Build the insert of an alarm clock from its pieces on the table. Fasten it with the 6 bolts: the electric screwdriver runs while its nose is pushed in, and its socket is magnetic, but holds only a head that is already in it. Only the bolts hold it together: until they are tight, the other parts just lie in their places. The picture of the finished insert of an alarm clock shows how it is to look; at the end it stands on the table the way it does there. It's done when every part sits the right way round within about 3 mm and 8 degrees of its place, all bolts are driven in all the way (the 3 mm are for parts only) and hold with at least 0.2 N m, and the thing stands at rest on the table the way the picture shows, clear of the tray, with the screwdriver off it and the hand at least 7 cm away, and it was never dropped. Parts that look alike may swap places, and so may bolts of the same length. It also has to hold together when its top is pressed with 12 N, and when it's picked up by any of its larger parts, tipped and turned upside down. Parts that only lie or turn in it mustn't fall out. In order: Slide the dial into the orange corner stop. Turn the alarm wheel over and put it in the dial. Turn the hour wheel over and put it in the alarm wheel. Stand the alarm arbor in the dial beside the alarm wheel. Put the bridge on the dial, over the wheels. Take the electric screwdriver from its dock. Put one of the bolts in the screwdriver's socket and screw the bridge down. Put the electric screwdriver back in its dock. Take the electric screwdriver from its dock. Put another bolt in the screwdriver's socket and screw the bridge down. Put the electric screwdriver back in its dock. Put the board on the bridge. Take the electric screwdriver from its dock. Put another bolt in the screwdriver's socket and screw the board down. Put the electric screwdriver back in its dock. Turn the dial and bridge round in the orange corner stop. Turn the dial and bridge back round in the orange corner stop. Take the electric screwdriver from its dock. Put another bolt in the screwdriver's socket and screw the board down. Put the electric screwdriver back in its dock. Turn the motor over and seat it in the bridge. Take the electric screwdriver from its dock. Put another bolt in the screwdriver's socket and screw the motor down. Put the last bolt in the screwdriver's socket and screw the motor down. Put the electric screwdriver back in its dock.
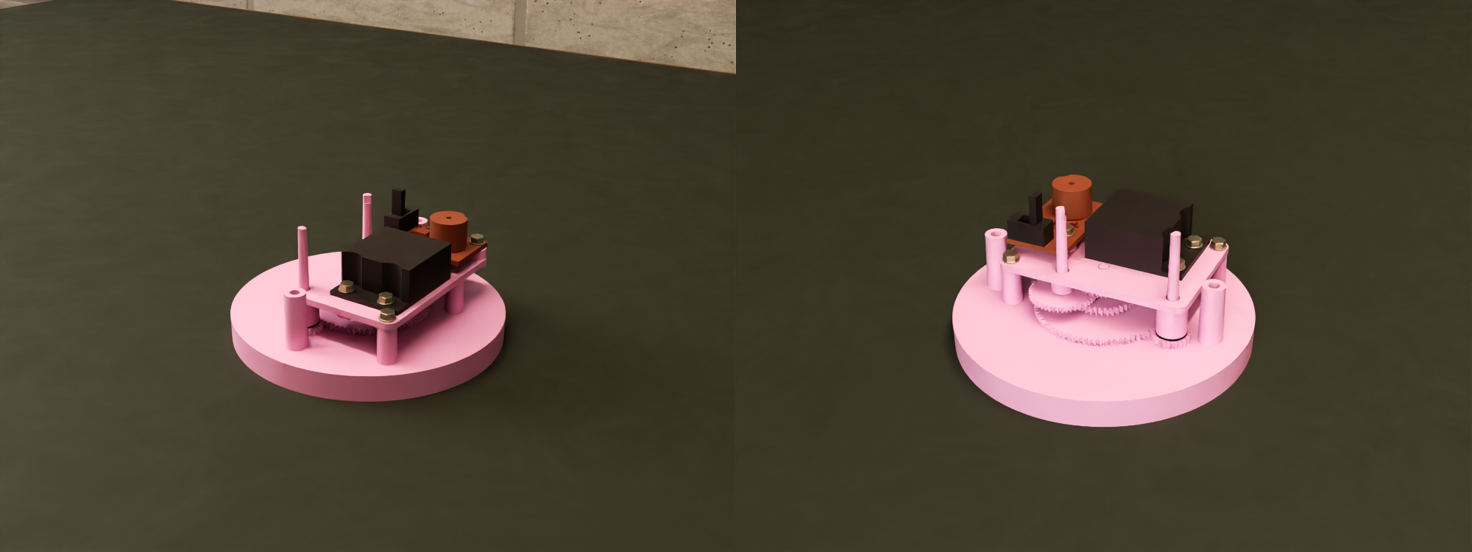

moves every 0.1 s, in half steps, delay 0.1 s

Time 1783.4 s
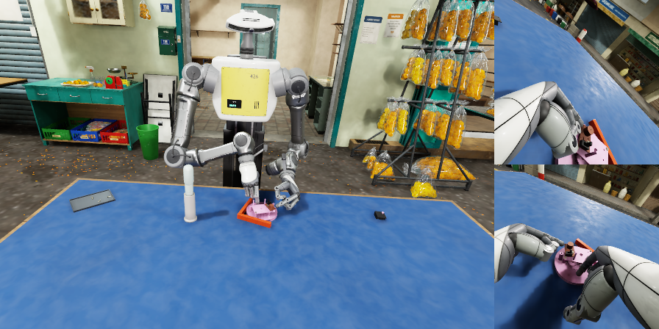C526 R516647490528595510496512401043t512510634i516592636m507547580r489544571e425629537 L537645470433535434426477563000t523452587i519449634m507453580r489457572e575637601

hold
hold
hold
hold
hold
hold
hold
hold
hold
hold
hold
hold
hold
hold
hold
hold
Ri499498501
hold
Ri499498500
hold
hold
hold
hold
hold
hold
hold
hold
hold
hold
hold
hold
hold
hold
hold
hold
hold
hold
hold
hold
hold
hold
hold
hold
Ri500498501
hold
hold
hold
hold
hold
hold
hold
hold
Ri499499500
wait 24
Ri499498501
hold
Ri499498500 L498500499
R499522504 L497500498
R499524504 L496500499
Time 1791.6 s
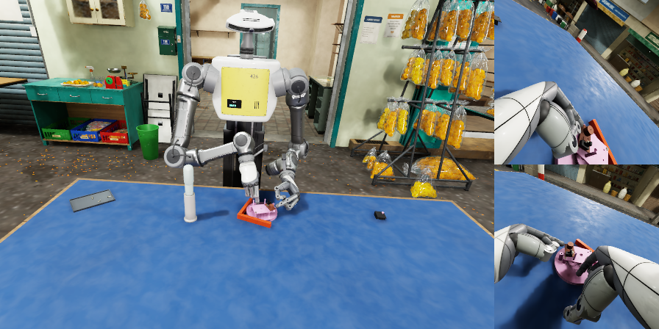C526 R516647490528595510496512401043t512510634i516591636m507547580r489544571e425629537 L536645470433534434426477563000t523452587i519449634m507453580r489457572e575637601

R498524506 L496500499
R500526507i500499501 L496500499
hold
L496500499
